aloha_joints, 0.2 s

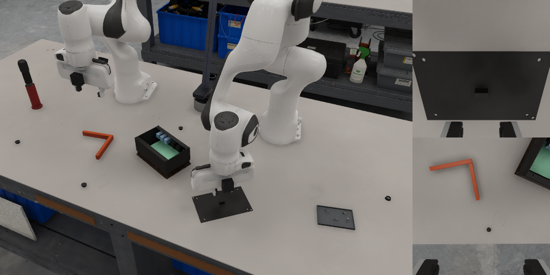R joints 11 -17 9 143 3 54 17, 470 -215 1053, 1 1 -100, 0 100 1, 80. L joints 6 16 2 145 -1 19 50, 509 291 829, 0 0 -100, -65 76 0, 34. Camera 1274 567 1697, -71 -31 -63, -41 91 1
[0.112, 0.282, 0.037, 2.537, -0.022, 0.331, 0.879, 0.43, 0.186, -0.297, 0.152, 2.497, 0.055, 0.939, 0.299, 1.00]

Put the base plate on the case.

[0.114, 0.302, 0.036, 2.533, -0.024, 0.315, 0.881, 0.43, 0.186, -0.297, 0.152, 2.497, 0.055, 0.939, 0.299, 1.00]
